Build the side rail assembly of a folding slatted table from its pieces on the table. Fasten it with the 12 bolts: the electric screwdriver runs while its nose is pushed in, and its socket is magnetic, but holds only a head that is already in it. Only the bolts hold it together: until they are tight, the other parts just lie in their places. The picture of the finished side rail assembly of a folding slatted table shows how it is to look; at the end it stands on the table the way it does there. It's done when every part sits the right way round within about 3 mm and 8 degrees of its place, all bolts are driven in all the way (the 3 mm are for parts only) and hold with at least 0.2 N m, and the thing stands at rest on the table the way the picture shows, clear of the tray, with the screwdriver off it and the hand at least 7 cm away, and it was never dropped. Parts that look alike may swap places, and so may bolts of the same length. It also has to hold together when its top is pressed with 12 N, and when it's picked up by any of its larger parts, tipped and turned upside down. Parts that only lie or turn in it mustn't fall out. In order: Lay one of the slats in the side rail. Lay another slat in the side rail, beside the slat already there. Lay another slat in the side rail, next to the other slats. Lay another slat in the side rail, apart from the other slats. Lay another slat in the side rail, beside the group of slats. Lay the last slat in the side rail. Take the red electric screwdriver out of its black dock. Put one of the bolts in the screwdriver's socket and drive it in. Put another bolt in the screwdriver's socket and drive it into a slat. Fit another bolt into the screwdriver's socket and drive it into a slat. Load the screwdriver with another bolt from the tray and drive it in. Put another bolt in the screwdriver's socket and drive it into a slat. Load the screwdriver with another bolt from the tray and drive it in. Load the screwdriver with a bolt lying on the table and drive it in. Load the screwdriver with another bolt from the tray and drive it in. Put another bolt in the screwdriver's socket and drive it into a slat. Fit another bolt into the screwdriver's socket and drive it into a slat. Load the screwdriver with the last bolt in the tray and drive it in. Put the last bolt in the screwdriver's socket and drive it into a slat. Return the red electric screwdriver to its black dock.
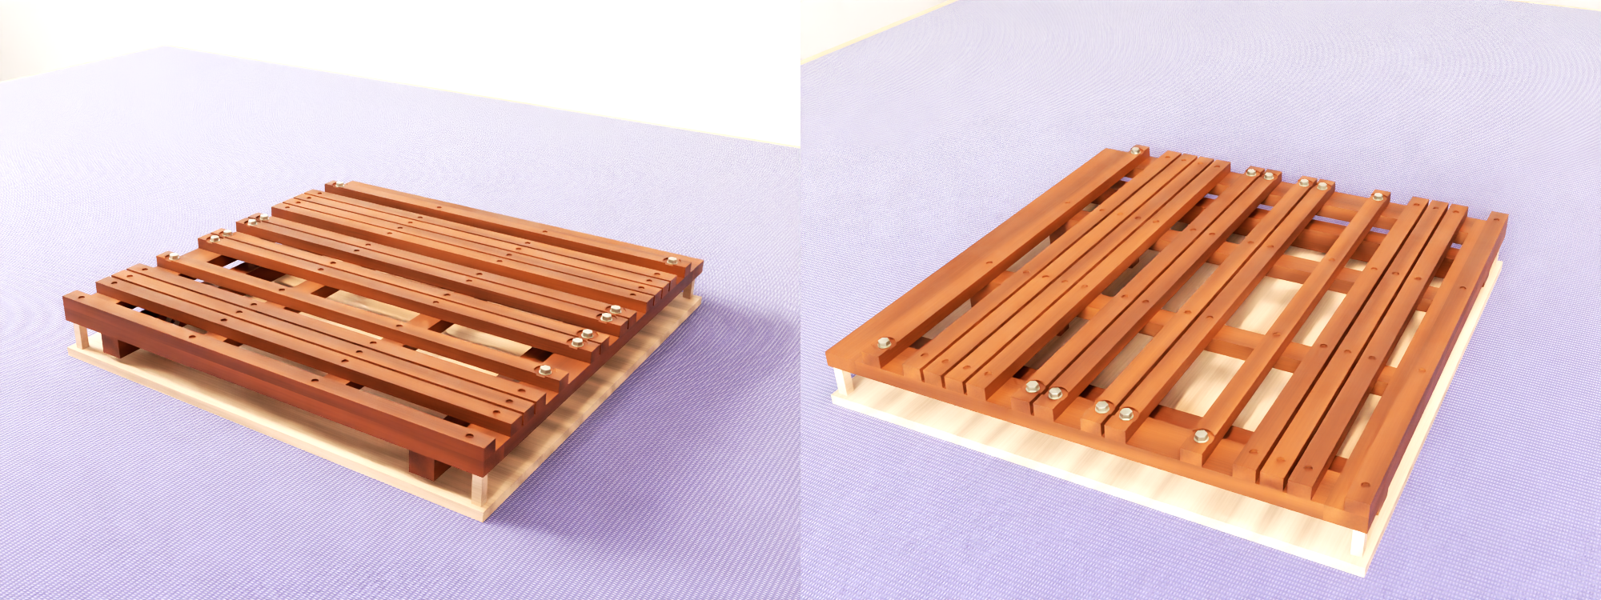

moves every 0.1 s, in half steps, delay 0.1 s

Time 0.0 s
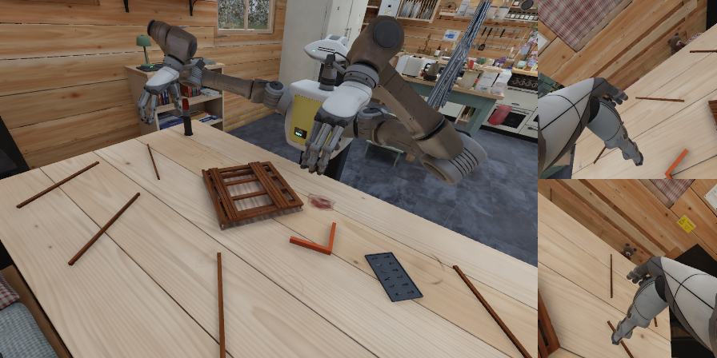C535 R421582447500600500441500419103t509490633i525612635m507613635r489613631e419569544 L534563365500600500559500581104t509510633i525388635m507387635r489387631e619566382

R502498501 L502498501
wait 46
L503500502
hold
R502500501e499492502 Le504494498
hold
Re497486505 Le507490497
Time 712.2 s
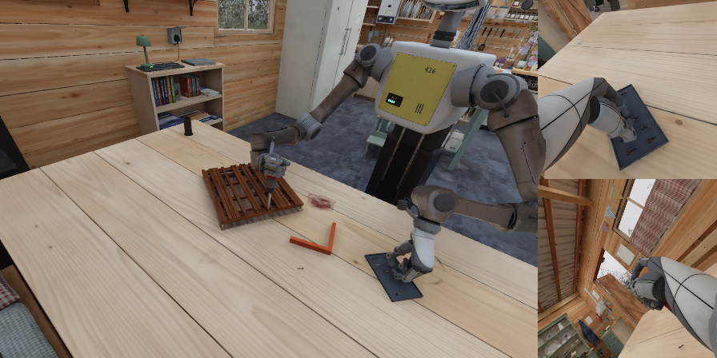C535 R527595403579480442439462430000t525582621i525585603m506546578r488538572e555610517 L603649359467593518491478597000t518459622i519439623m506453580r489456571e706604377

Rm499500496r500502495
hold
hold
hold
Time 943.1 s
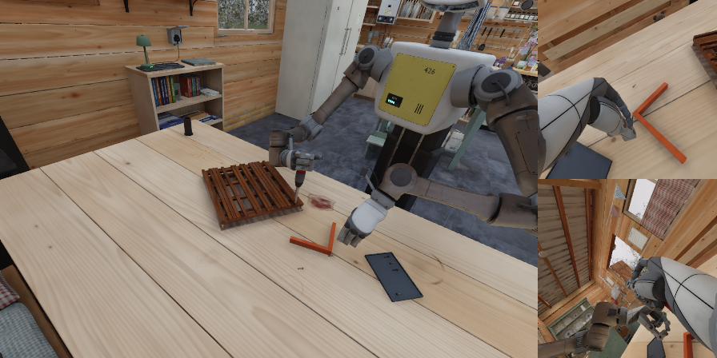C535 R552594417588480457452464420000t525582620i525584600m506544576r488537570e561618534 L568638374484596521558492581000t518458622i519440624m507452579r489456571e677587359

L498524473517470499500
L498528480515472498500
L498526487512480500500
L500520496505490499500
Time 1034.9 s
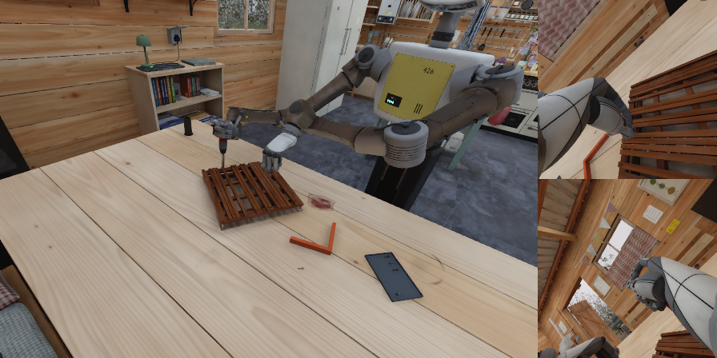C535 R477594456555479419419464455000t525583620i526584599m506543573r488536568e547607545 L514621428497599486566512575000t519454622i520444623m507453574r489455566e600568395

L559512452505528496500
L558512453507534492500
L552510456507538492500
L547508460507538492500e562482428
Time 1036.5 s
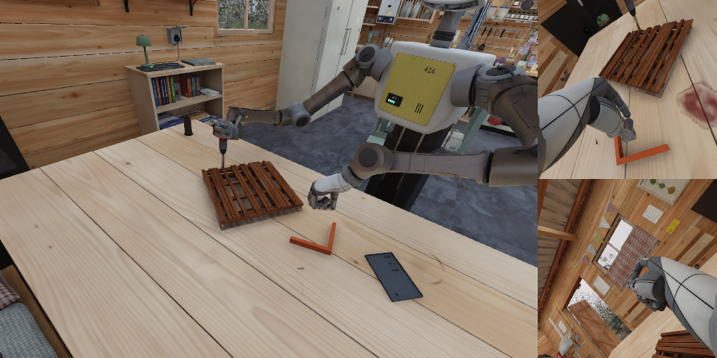C535 R477594455555479419419464455000t525583620i526584599m506543573r488536567e547606545 L556630395510599501596490476000t518459622i519440624m507453580r489456571e649546350

L545506459507538492500
L544506461507538492500
L544506461507538492500
L544506461505538491500
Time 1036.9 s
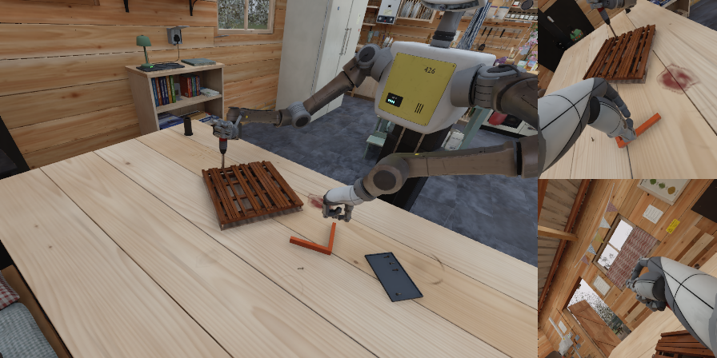C535 R477594455555479419419464455000t525583620i526584599m506543573r488536567e547606545 L566632387516599502585488450000t518459622i519440624m507453580r489456571e652535349

L546504462506540490500
L545504464508540491500
L544506466508540491500
L545506464507540492500
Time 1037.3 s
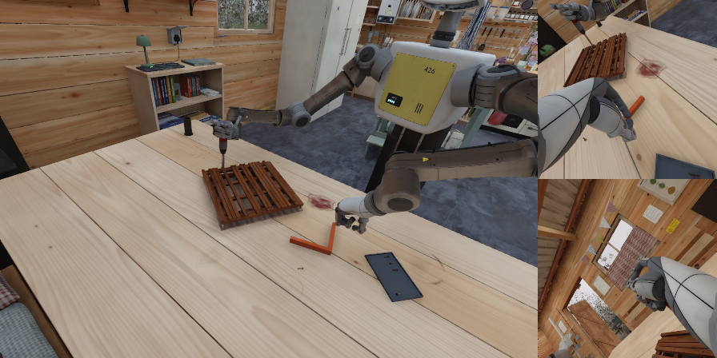C535 R477594455555479419419464455000t525583620i526584599m506543573r488536567e547606545 L576633379521598501567486427000t518459622i519440624m507453580r489456571e656536348

L545506464507540492500
L545508464505538491500e493516503
Re501504491 L545508464506538490500
L545510464506540490500e486516503
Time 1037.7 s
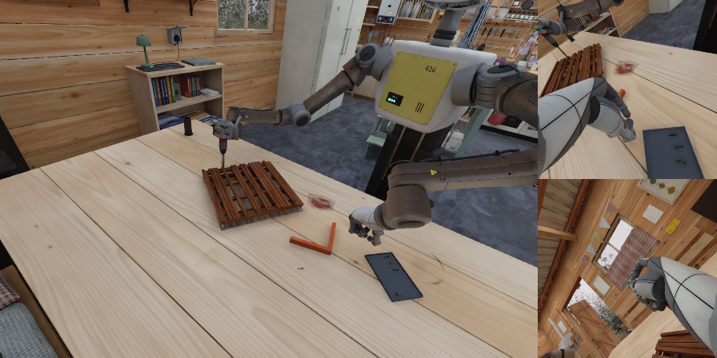C535 R477594455555479419418464455000t525583620i526584599m506543573r488536567e547605545 L586635371526597499543487411000t518459622i519440624m507453580r489456571e657540348

Re500510496 L545514464507540492500
L544512461505540491500
L548522463505538491500
R502510501 L544536466504532493500
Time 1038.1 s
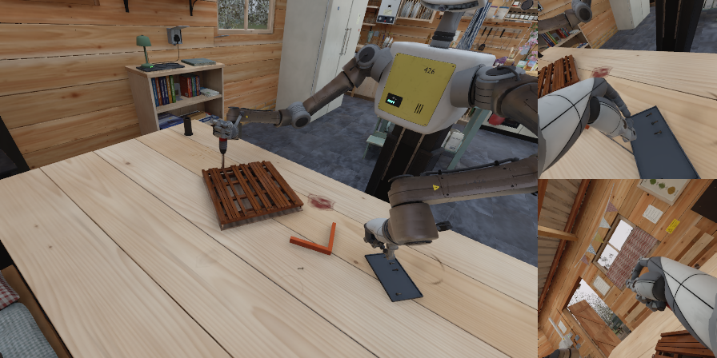C535 R477594455555479419418464455000t525583620i526584599m506543573r488536567e547607545 L597639363530595495515491402000t518459622i519440624m507453580r489456571e656543348

L536546470503524495500
R501510503 L520540482500514496500
L508528495
L500516500
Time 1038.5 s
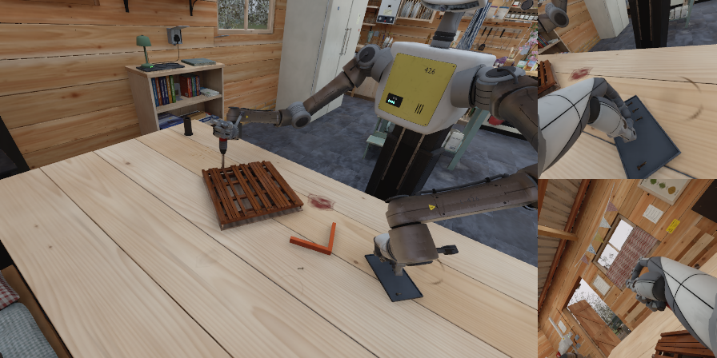C535 R477594455555479419419464454000t525583620i526584599m506543573r488536567e546607545 L602647359532595494504492400000t518459622i519440624m507453580r489456571e654549349

L502512501
L501508503500500500500
L499504502
L499502502
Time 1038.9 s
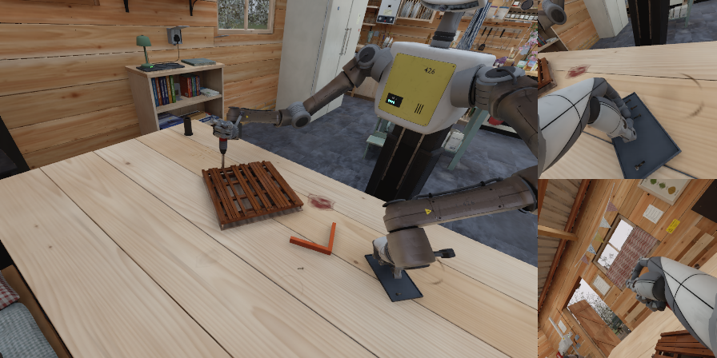C535 R477594455555479419419464454000t525583620i526584599m506543573r488536567e546607545 L602649359532595494504492400000t518459622i519440624m507453580r489456571e654551350

hold
hold
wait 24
L502500501
L508502502500502500500
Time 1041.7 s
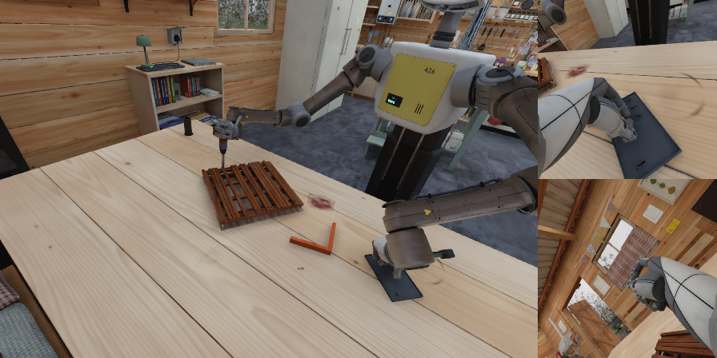C535 R477594455555479419419464454000t525583620i526584599m506543573r488536567e546607545 L602649359532595493504492400000t518459622i519440624m507453580r489456571e654551350

L514506504
L518506506498502499500
L516506505498502499500
L508508502
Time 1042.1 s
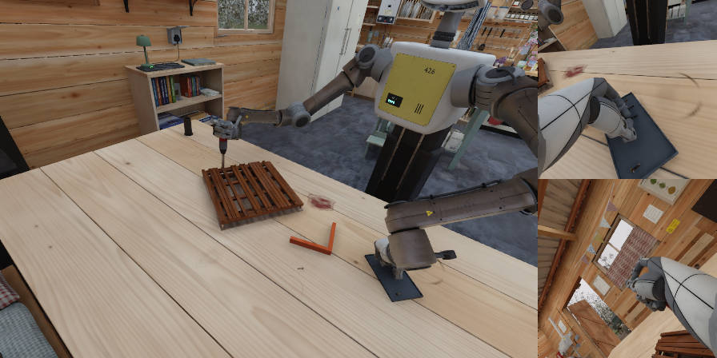C535 R477594455555479419419464454000t525583620i526584599m506543573r488536567e546607545 L605650359532594492502491400000t518459622i519440624m507453580r489456571e656551349

L502510501e489504503
L501508503
L499506502
hold
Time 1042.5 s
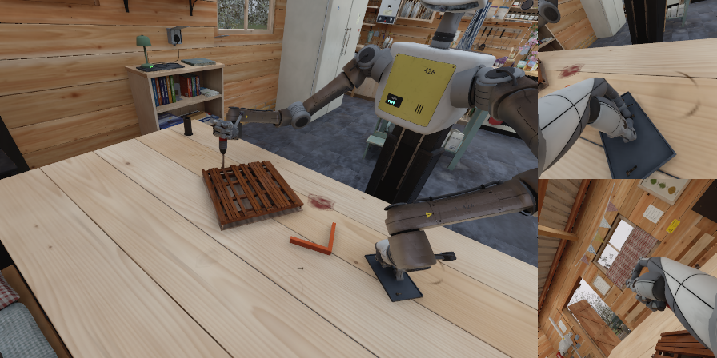C535 R477594455555479419419464454000t525583620i526584599m506543573r488536567e546607545 L606652360532594492502491400000t518459622i519441623m507453580r489456571e655551349

L500504500i499498501
L501504498
L501504494i499497502
L502504492t500501501
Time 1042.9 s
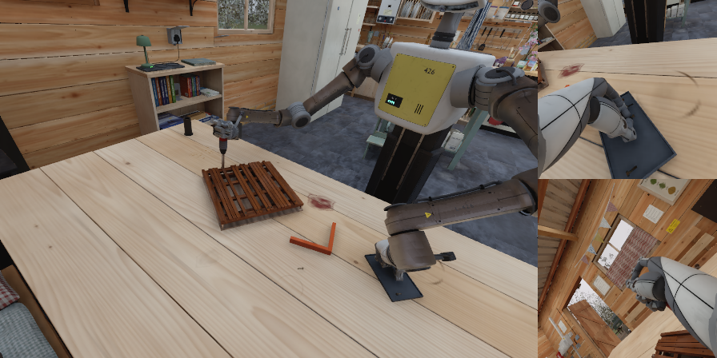C535 R477594455555479419419464454000t525583620i526584599m506543573r488536567e546607545 L606652359532594492502491400000t518459622i519441623m507453580r489456571e655552349

L501504491i499497502
L501504491
L502504492i499497503
hold
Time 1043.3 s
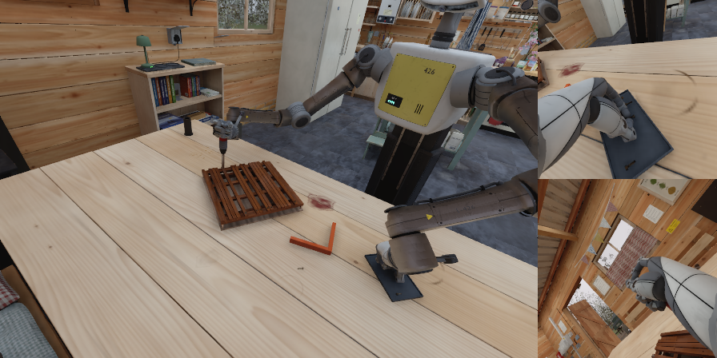C535 R477594455555479419419464454000t525583620i526584599m506543573r488536567e546607545 L606652358532594492502491400000t518459622i519440623m507453580r489456571e655552349

Lt500498501i499499502
L501506498t501495500i500504501
hold
Lt500499499i500502500
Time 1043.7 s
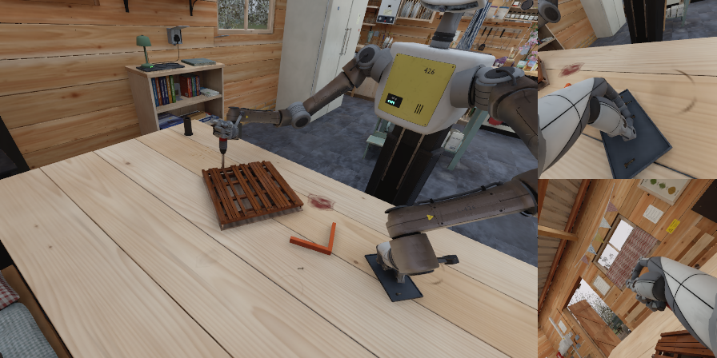C535 R477594455555479419419464454000t525583620i526584599m506543573r488536567e546607545 L606652357532594492502491400000t518456623i519442623m507454580r489456571e655552349

Lt500496499i500502499r500500499
Lt501494498i501504498m500500497r500500497
Lr500500497
L501502503m500500496r500500497
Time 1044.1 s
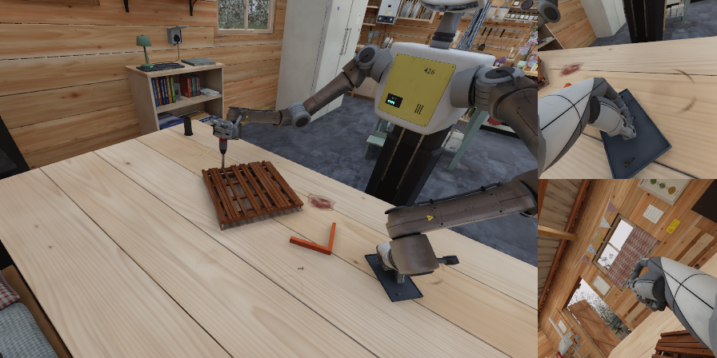C535 R477594455555479419419464454000t525583620i526584599m506543573r488536567e546607545 L606652357532594492502491400000t519455622i520444623m507453577r489456569e655552349

L501498503m500500497r500500497
L501494503m500500497r500500497
L502488501m500500497r500500497
L500482500m500500497r500499497
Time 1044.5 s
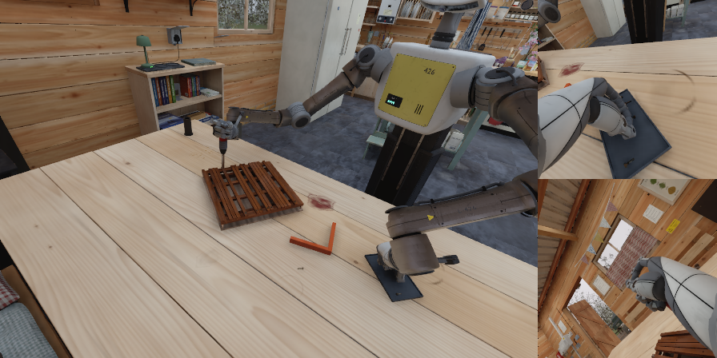C535 R477594455555479419419464454000t525583620i526584599m506543573r488536567e546607545 L606651357532594492502491400000t519455622i520443623m507453574r489456565e656551349

L499480502m500500497r500499497
L499480502m500500497
L501482503m500499498r500499498
Lm500499498
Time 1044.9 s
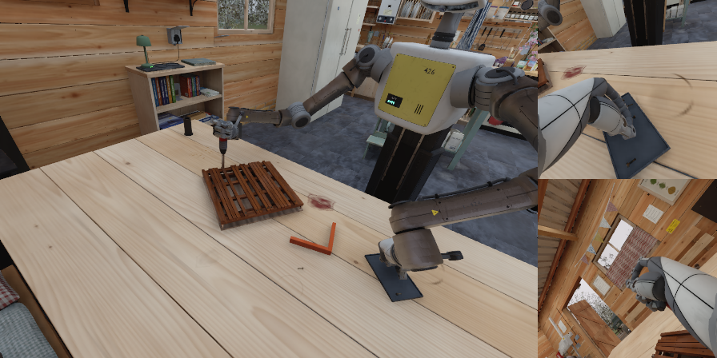C535 R477594455555479419419464454000t525583620i526584599m506543573r488536567e546607545 L606647357532594492502491400000t519455622i520443623m507453570r489455562e657549349

Lm500499499r500499499
hold
hold
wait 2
L499498502
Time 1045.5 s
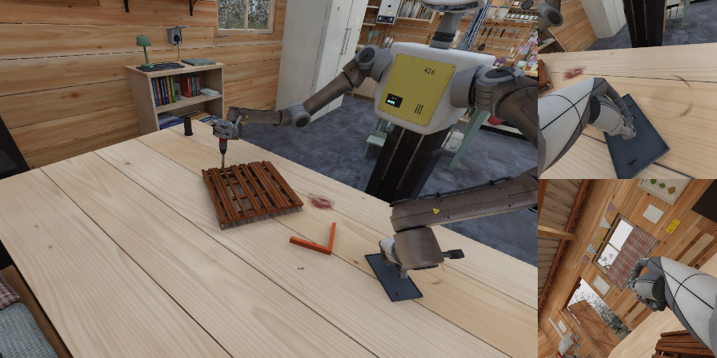C535 R477594455555479419419464454000t525583620i526584599m506543573r488536567e546607545 L606647357532594492502491400000t519455622i520443623m507452569r489454561e657549349

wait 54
R501508503 L498496503
R501502503 L488486512498498499500
R501498503 L480476518497494498500
R500492504 L480470518493490496500
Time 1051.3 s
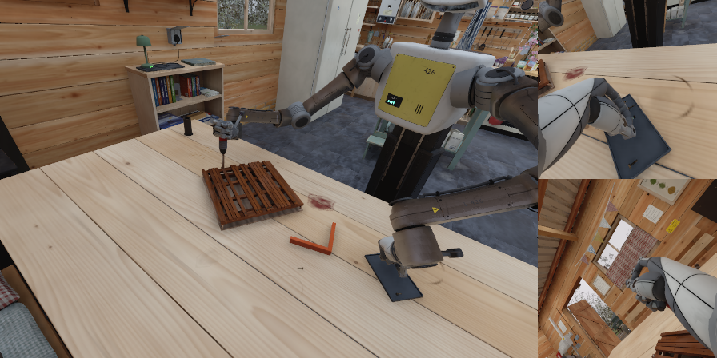C535 R477593455555479419418464455000t525583620i526584599m506543573r488536567e547607546 L604645358533594492503490401000t519455622i520443623m507452569r489454561e656547349

R501490503 L483468518490486497500e488474500
R503492502 L485468517487482495500
R503490502r500502496 L484466516487476495500
R505490503497496501500 L485464517484472495500
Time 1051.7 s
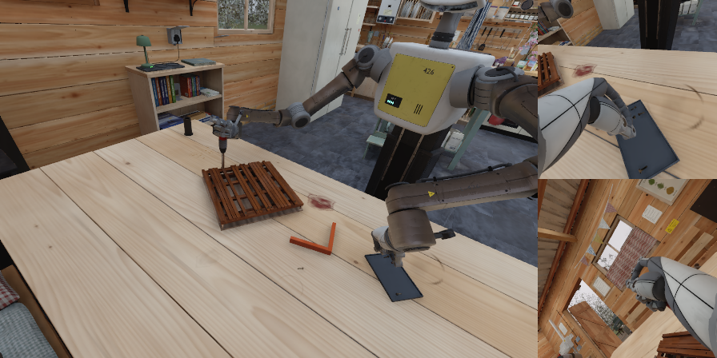C535 R476592455554477419418465455000t525583620i526584599m506542573r488536567e547607546 L600639362537592488514482403000t519455622i520443623m507452569r489454561e655541348

R505490503499494502500m500501496 L483462518483468497500
R507494504501492503500 L481462516485466498500
R505494503 L481464516487464499500
R502494501500500500500 L480464514487464499500
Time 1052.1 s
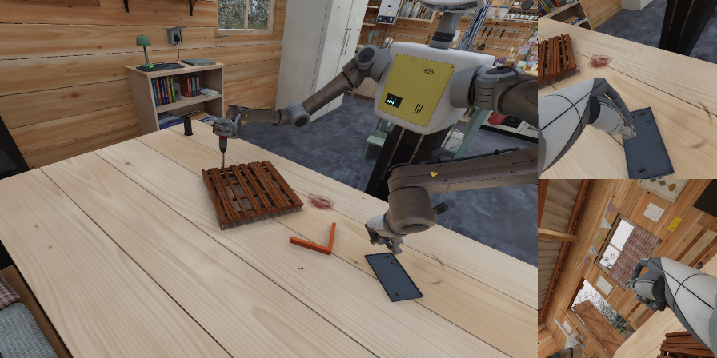C535 R477591456558477422420465452000t525583620i526583599m506542573r488536567e546606545 L596631365543589488536471411000t519455622i520443623m507452569r489454561e657535348

R501492498500504500500 L482464515488462500500e502468501
R501492498502508501500e503500502 L482464515490462501500
R501488498502508501500 L482464515492462502500
R502478501 L481464512492462505500t502494498
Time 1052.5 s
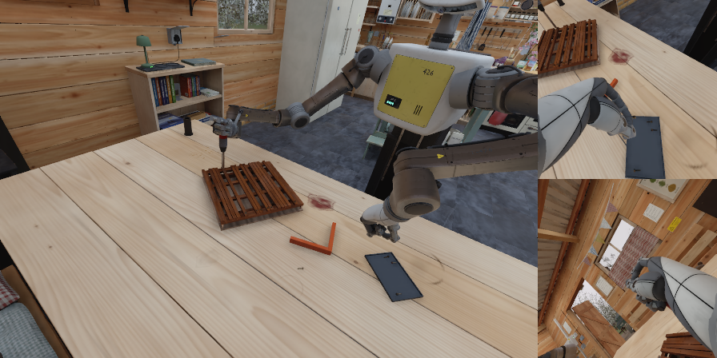C535 R477591456555476420418465454000t525583620i526583599m506542573r488536567e546607546 L592625367546588492555464425000t519455622i520443623m507452569r489454561e658529348

R504474498 L484470511494462506500
R505462491500500500500 L484468511497462505500t502495498i500503498
R509458482500500496500 L484470511497462505500t502495498
R513460466499498490500 L481472512497462505500t502495498
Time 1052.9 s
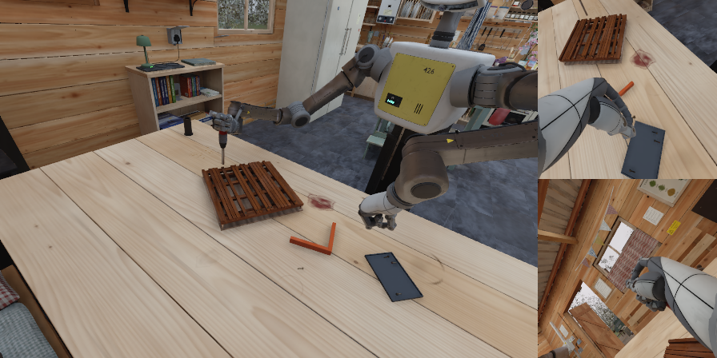C535 R477584454554476419417466455000t525583620i526583599m506542573r488536567e546606548 L587617370544590502577463448000t519454623i519443623m507452569r489454561e662522347

R518466450498498485500 L478474513499462506500t502495498i501504498
R521478438495496481500e499500471 L480478509500462507500
R522486432496496476500 L480478507501462510500
R522492432496496476500 L477480507502462508500
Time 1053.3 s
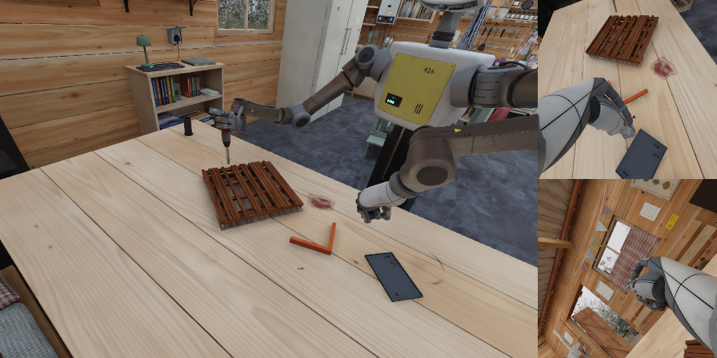C535 R480578443552467421415475454000t525583620i526583599m506542573r488536567e547607543 L582612372538592513590466472000t519454622i520443623m507452569r489454561e665519348

R525496431496496476500m500501496 L477482507502462508500
R525498431497496475500 L476486504504462509500
R525498431498496476500 L476488502506462510500
R525498431497496477500e501498456 L475494499506462510500
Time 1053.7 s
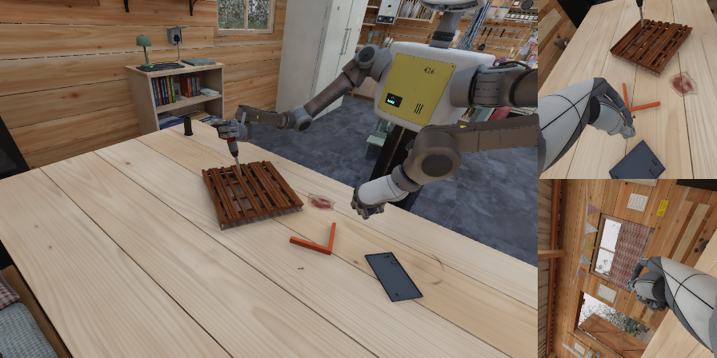C535 R484578428548455424413490451000t525583620i526583599m506542573r488536567e549608535 L576609373528593524596472498000t519454622i520443623m507452569r489454561e667518347

R525500431496496476500 L475498495506462510500
R525500431497496475500 L478504489507462511500
R525500431497494475500 L480508486507462511500e507520497
R524498433497494475500 L484510484507464511500
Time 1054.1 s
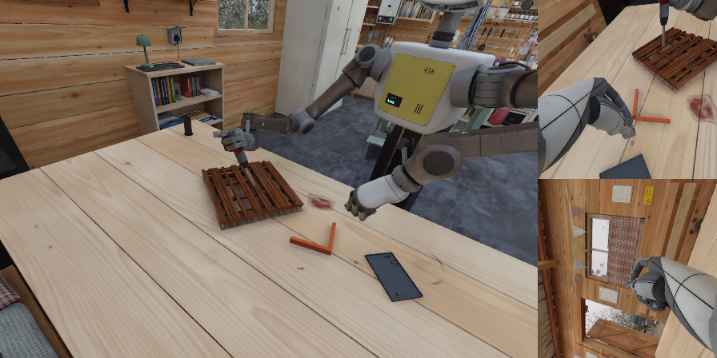C535 R489578413542445428415504448000t525583620i526583599m506542573r488536567e550609525 L570609372513593534595478524000t519454622i520443623m507452569r489454561e669521347

R522500432497496475500 L486510480508464514500
R522496432497496477500e507486446 L487512478508464514500
R524498433498496476500 L492516479511464513500
R524498433497496475500 L494516478511464513500
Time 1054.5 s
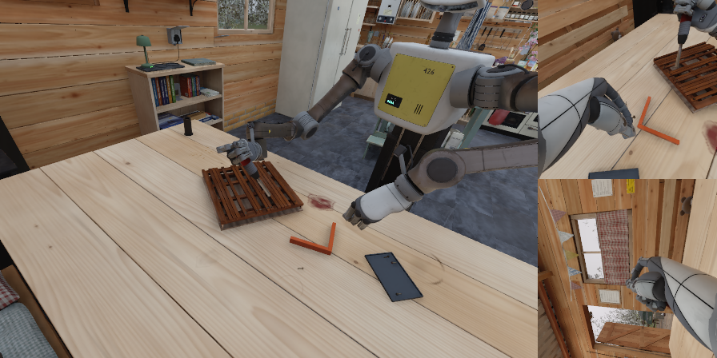C535 R493578398534436431419517444000t525583620i526583599m506542572r488536567e552607514 L566612367495591541587484547000t519454622i520443623m507452569r489454561e674528346

R524500433497496475500 L497516477510464515500
R524498433497494475500m500501496 L498514476510464515500
R526500434497494475500 L500514477511464516500
R527502435497496475500i499494498e515478439 L499514478511466516500
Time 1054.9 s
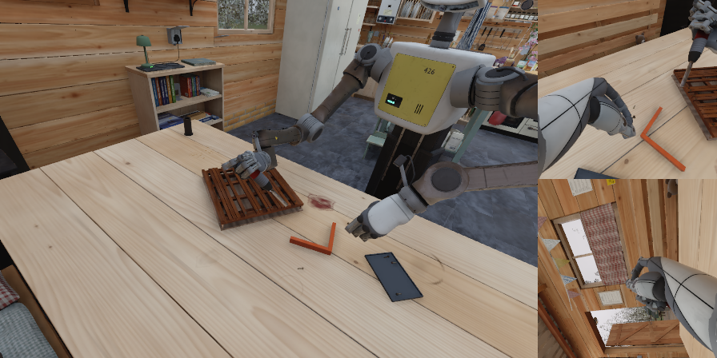C535 R497578385525429434424528441000t525583620i526583599m506542572r488536567e555606505 L565615363477587543575488564000t519454622i520443623m507452569r489454561e679537345

R531504437497496475500 L499514478511468516500
R537504443497496477500 L499514478512468514500
R541508450498496480500e524486456 L501514479511468513500
R544510466499498486500e517492471 L501510479510472515500
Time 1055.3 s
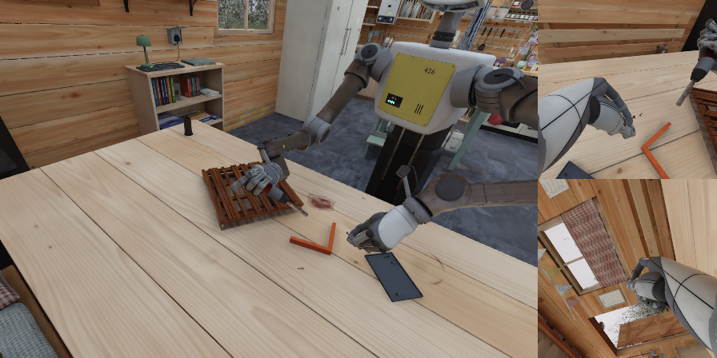C535 R504580370513423438433540437000t525583620i525583598m506542572r488536567e562602491 L564618357456579543557488581000t519454622i520443623m507452569r489454561e686552347

R543514479501500491500 L499510478508476514500
R540514491500500496500e514504492 L499510478507480511500
R532510498 L499506478506482510500
R522508502e501500498 L499500478503488507500
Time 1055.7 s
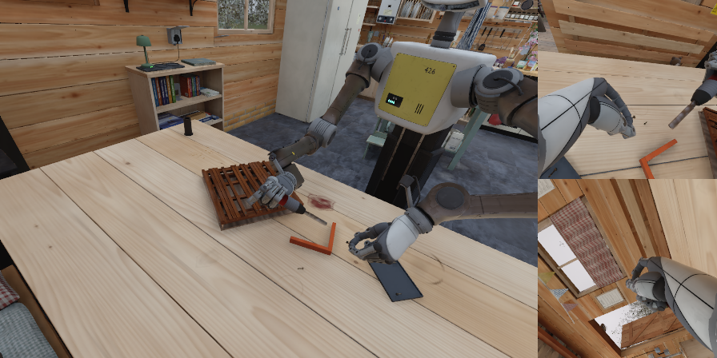C535 R513583366509422438436543436000t525583620i525583598m506542572r488536567e566604490 L563620351442572538544488589000t519454622i520443623m507452569r489454561e690560349

R515504502 L498498485502494504500
R510500503 L496496491501496503500
R507498504 L499496495
R505498503e490494497 L499496497499498502500
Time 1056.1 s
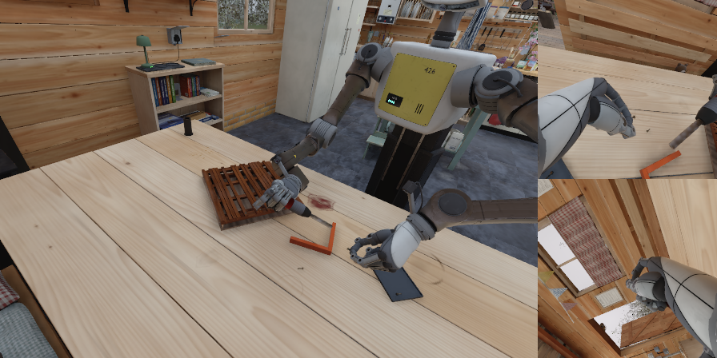C535 R515585365509422438436543436000t525583620i525583598m506542572r488536567e566604490 L562620348438570537540487591000t519454622i520443623m507452569r489454561e690561349

L501496498
L500496500t502495498
R502496504
hold
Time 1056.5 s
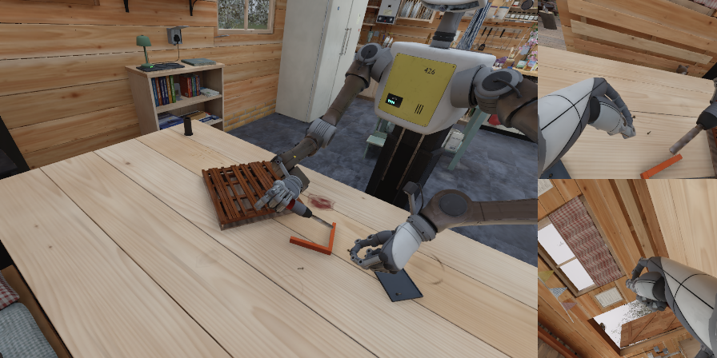C535 R516585365509422438436543436000t525583620i525583598m506542572r488536567e565604491 L562620347438569536539488591000t519454622i520443623m507452569r489454561e690562349

R502496504499498497500
hold
L501498503
hold
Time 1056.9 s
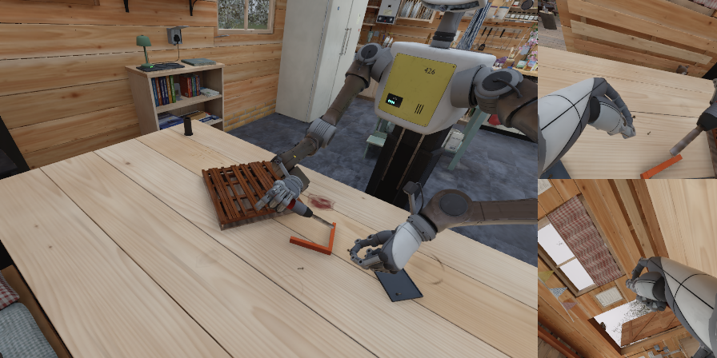C535 R516585365509422438437543436000t525583620i525583598m506542572r488536567e565604491 L562620347438569536539488591000t519454623i520443623m507452569r489454561e690562349

R501496503
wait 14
L501498510
L502500520
L500504531500502500500e493506500
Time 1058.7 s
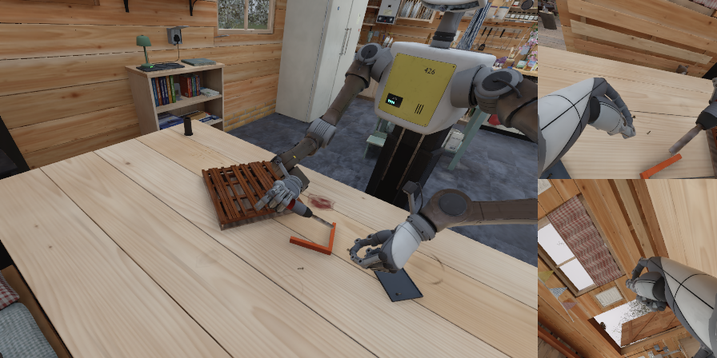C535 R516585365509422438437543436000t525583620i525583598m506542572r488536567e565604491 L562620348438569536539488591000t519454623i520443623m507452569r489454561e690562350

Re494492494 L500506535
L499506541499502502500
L498506546
L497506547499502502500
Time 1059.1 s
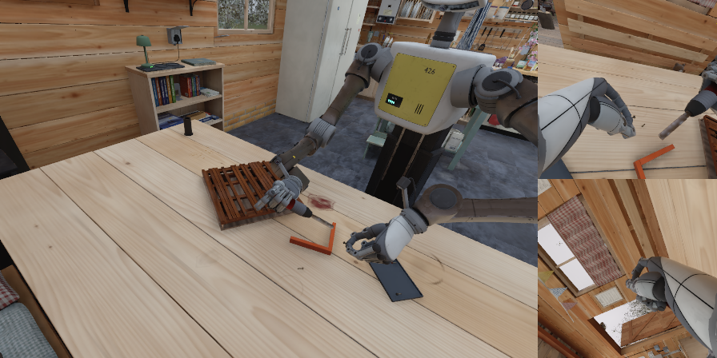C535 R516585365509422438437543436000t525583620i525583598m506542572r488536567e564604491 L562622356438569536540488591000t519454623i520443623m507452569r489454561e689566351

L496504546
L497504545499502502500
L496504542
L497502533
